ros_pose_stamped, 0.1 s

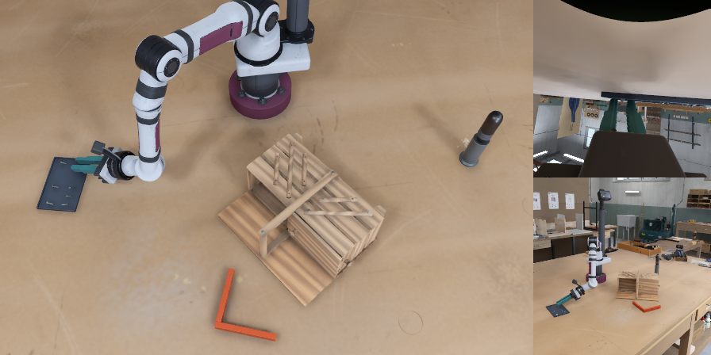R 175 -481 19, -38 -82 -42, 91 -42 0, 12. Camera 879 -82 1090, -49 5 -87, 13 99 -1
pose: {position: {x: 0.1748, y: -0.4808, z: 0.0194}, orientation: {x: 0.711, y: 0.454, z: -0.455, w: 0.288}}
gripper: {position: 0.0122}

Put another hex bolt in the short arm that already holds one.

pose: {position: {x: 0.1738, y: -0.4807, z: 0.0154}, orientation: {x: 0.711, y: 0.452, z: -0.455, w: 0.287}}
